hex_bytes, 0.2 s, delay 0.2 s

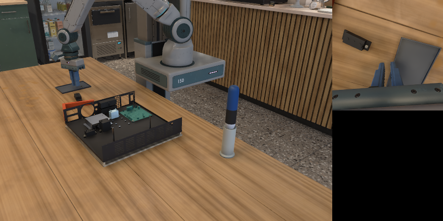R -427 501 1337, 4 100 -3, -84 5 54, 12. Base. Camera 1304, 0 43 90, 100 0 0

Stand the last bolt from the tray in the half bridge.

7AD83C7FE85D6F5A81E3D800800800
